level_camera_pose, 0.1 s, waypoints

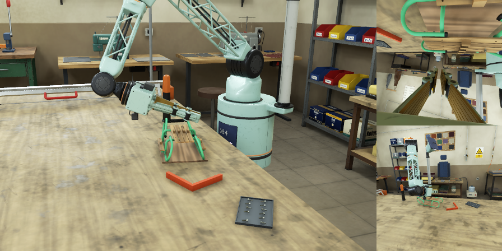R 25 389 1361, 95 33 0, 1 -3 100, 11. Base. Camera 547, 0 30 95, 100 -1 0
R506597590595533500501497600011 B500500500

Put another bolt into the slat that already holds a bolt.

R512594579590544497505498600011 B500499500
